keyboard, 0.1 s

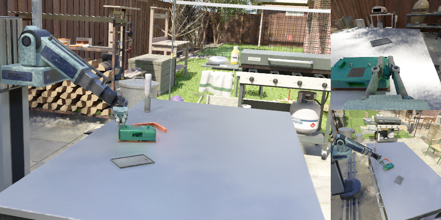R -179 477 1752, 14 16 -98, -99 0 -14, 11. Base. Camera 555, 1 23 97, 100 -5 0

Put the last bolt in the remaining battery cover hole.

> d1 r7 s3 i1 e1
